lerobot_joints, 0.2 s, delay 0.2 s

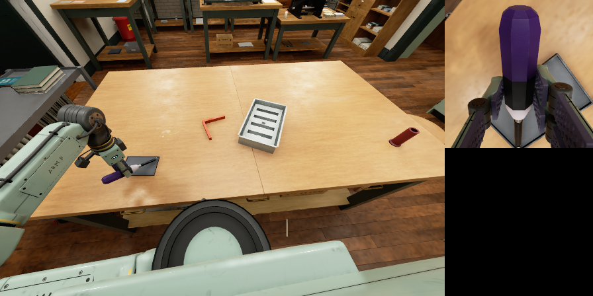R joints -99 94 87 113 -91 -96 34, 544 327 830, -8 8 -99, 74 68 0, 30. Torso joints 621. Base. Head -8 54. Camera 229 -10 1341, 58 -8 -81, -14 -99 0
{"j1.pos": -99.0, "j2.pos": 94.0, "j3.pos": 87.3, "j4.pos": 112.9, "j5.pos": -91.3, "j6.pos": -96.2, "j7.pos": 33.5, "grip.pos": 25, "t1.pos": 620.7, "forward.pos": 0.0, "left.pos": 0.0, "turn_left.pos": 0.0, "pan.pos": -7.9, "tilt.pos": 53.9}

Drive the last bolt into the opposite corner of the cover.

{"j1.pos": -98.9, "j2.pos": 94.2, "j3.pos": 87.1, "j4.pos": 113.0, "j5.pos": -91.4, "j6.pos": -96.6, "j7.pos": 33.3, "grip.pos": 0, "t1.pos": 620.7, "forward.pos": 0.0, "left.pos": 0.0, "turn_left.pos": 0.0, "pan.pos": -7.9, "tilt.pos": 53.9}
